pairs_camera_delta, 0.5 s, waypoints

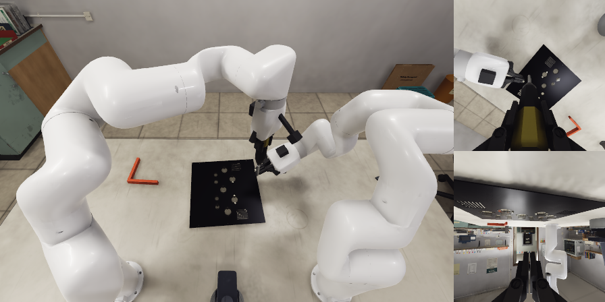R 135 72 859, -87 48 7, 34 71 -62, 2. L 113 -31 678, 0 66 75, -71 52 -47, 33. Camera 806, 0 -66 -75

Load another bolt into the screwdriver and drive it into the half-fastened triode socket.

R: position x=+1 y=+18 z=-22 grip=-2 | L: position x=-1 y=+0 z=-1 rotation rx=+0.0 ry=+4.2 rz=+4.8 grip=-33
